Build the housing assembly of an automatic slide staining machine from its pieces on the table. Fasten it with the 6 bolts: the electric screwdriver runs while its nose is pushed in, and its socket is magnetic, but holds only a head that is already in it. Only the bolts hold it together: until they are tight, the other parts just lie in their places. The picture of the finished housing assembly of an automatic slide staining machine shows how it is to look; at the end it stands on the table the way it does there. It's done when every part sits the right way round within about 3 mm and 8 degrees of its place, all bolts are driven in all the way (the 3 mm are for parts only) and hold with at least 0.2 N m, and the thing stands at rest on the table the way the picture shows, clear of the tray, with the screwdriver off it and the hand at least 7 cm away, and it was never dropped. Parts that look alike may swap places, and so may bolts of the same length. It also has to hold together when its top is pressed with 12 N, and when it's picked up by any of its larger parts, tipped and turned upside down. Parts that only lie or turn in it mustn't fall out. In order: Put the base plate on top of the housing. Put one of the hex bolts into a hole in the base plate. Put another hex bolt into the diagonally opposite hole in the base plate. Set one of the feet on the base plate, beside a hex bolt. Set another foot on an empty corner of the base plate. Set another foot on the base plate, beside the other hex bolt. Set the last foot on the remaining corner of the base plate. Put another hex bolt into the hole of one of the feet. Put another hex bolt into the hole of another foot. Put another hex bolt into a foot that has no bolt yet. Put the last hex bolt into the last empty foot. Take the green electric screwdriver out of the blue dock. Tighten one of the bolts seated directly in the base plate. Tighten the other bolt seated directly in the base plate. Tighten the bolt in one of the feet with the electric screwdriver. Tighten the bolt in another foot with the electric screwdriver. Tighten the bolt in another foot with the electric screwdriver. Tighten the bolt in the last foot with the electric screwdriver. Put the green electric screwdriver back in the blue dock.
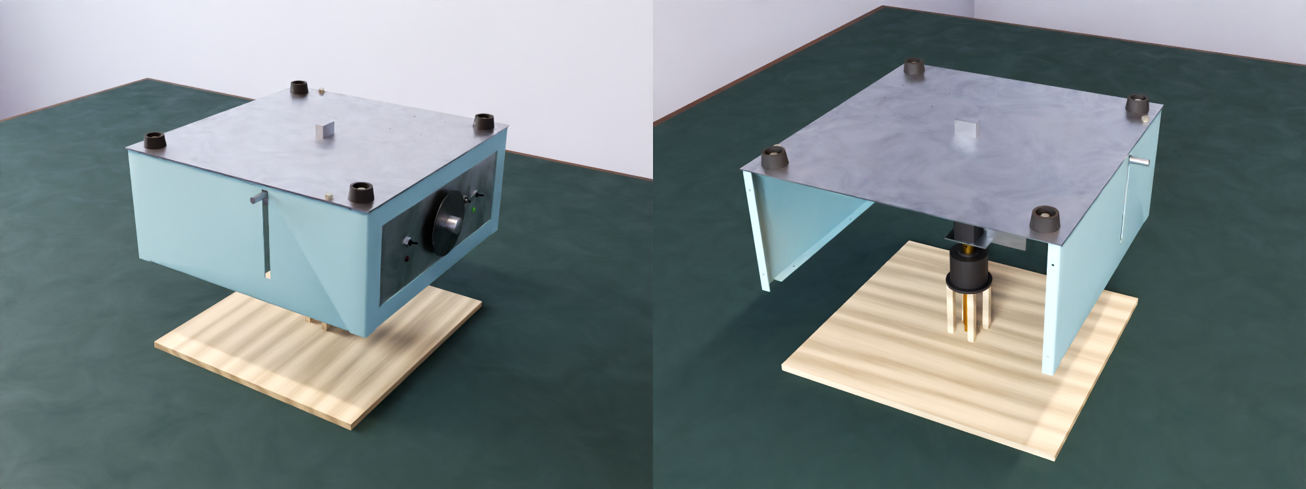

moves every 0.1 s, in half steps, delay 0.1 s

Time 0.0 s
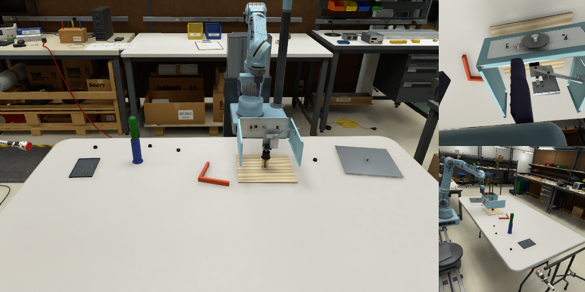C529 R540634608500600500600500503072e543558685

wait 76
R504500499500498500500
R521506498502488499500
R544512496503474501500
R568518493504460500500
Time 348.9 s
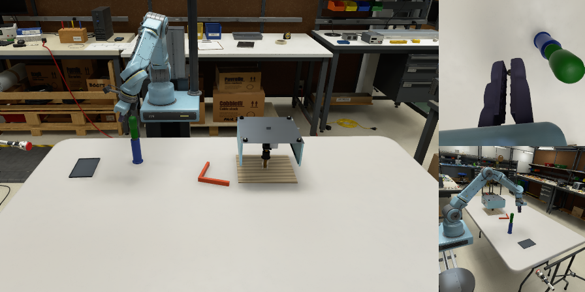C529 R402641562460592501501500600006e432561638

R589464515498460516500
R590476517498462516500
R593484518496462517500
R592492516495462515500
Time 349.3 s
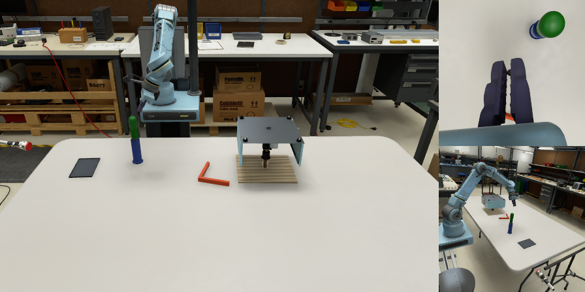C529 R422634566451586485472500596006e442555648

R590496517494462513500
R591498514492464514500
R596498517492464514500e547494538
R595498519492464512500
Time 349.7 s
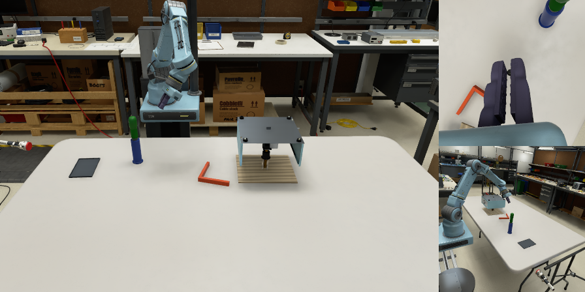C529 R443633569449579466446500584006e451553657

R593498520490462512500
R593500520489462511500
R598504521489462511500
R597506519486464509500
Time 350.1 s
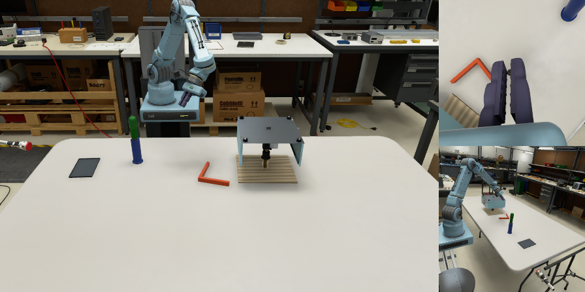C529 R464632574455571447424500565006e459552665

R601506519486464508500
R603506523486462508500
R601508524486462508500
R598512522485462506500
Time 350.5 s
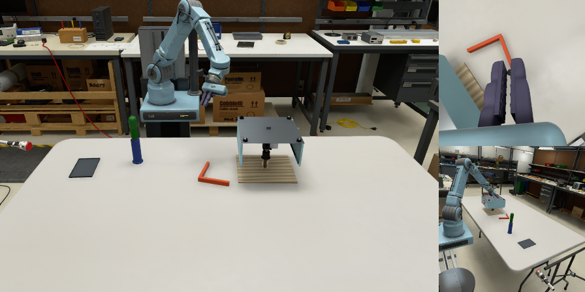C529 R486634578468562429409500541006e468554671

R600516522484460504500
R598516522484460504500
R597512523484462502500
R594512522485464501500
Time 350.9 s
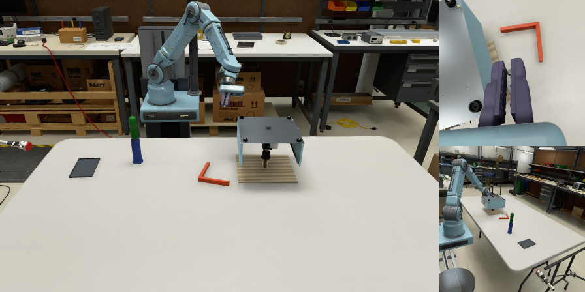C529 R508637583490552415401500512006e477558677

R591512519485466501500
R575510516487470499500
R555508515490478497500
R531504509495486498500
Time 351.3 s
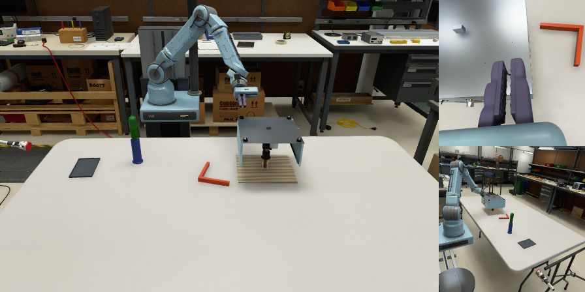C529 R526639588510543411401500488006e483562680

R514502503
hold
hold
hold
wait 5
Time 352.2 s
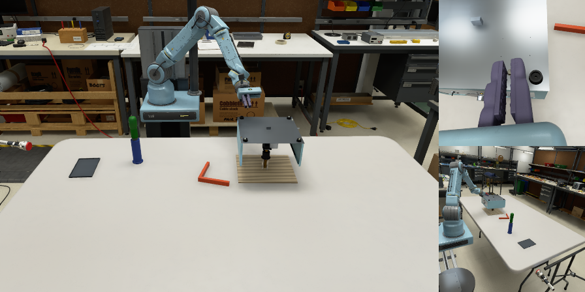C529 R529640589514542410401500485006e483562680

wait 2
R497502499498500501500
R490506495489500500500
R483510494482500498500
R478514493475500497500e527524505
R476516492473500495500
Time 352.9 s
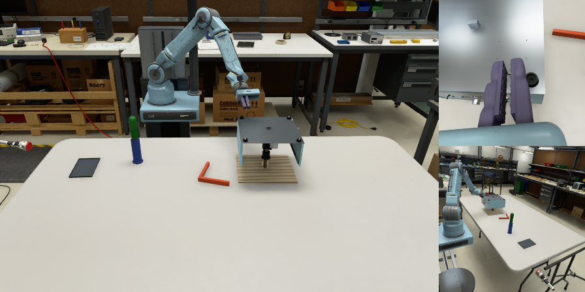C529 R526641588514533407401500485006e486565680

R481520494478500498500
R486520497484500498500
R496520500
R498518501
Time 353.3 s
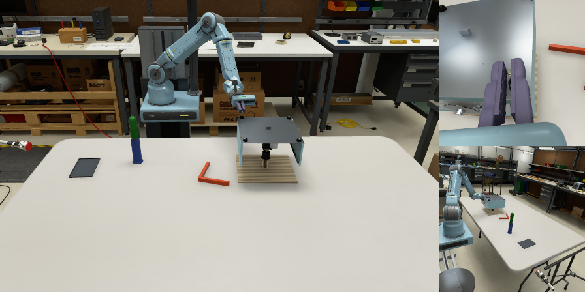C529 R522646587515519403401500484006e492571679

hold
hold
hold
hold
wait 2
